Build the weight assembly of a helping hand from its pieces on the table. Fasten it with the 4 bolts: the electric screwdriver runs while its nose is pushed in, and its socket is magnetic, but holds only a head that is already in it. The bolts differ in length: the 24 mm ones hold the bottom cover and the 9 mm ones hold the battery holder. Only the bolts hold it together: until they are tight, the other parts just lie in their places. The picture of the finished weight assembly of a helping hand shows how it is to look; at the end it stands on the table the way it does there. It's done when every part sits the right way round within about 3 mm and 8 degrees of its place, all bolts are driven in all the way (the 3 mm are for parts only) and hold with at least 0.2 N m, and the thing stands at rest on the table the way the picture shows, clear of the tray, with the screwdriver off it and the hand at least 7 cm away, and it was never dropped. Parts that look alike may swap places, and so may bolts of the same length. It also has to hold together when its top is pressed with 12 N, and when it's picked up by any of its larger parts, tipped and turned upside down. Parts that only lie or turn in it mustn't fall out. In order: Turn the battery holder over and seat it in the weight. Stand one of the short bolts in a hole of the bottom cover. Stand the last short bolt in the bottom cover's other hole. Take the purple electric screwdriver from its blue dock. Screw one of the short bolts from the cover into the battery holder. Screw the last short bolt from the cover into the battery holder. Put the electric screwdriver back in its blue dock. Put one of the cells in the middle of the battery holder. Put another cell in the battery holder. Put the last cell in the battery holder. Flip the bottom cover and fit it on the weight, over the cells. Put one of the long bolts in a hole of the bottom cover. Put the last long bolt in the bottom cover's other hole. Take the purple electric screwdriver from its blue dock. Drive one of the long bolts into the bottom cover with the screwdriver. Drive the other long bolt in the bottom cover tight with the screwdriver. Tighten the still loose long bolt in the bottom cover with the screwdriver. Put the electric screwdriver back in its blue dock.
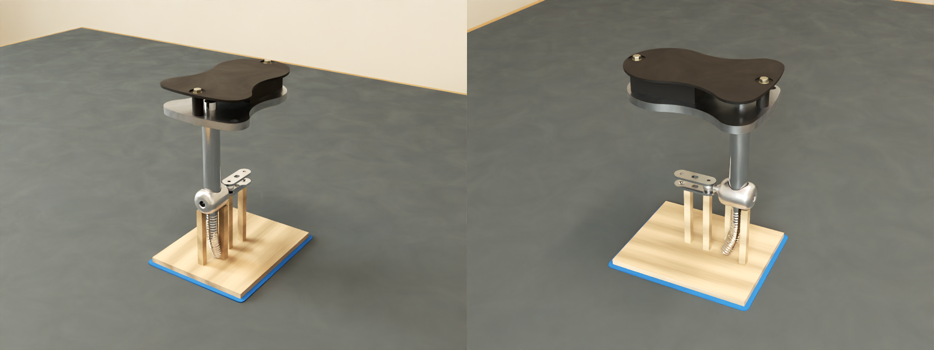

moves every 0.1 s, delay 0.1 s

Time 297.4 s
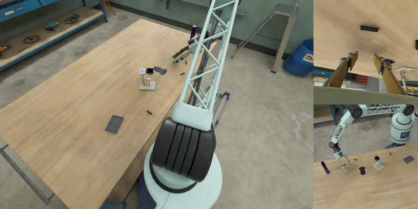C554 R537695516428569508488500401066e568553432

R527494498498500482500
R530495499498499480500
R529494498498499479500
R527495498497499478500
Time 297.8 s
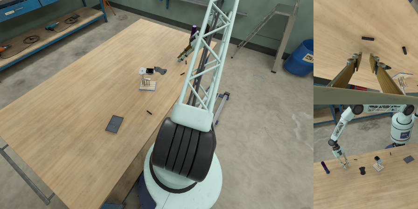C554 R546693516443582507488501401034e565542429

R523498497497499477478
R520501499497499477500
R515503499497500477500
R513504500497500478500
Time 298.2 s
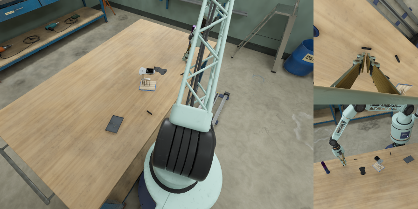C554 R557693515471596504489501401006e557532428

R511504500497499479500
R510505500498499483500
R506506499499500487500
R504506499499500492500
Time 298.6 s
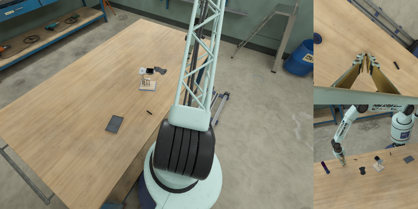C554 R562694514494600501490501401006e548529429

R501505500
R500504500
R500503500
R500503500500500499500
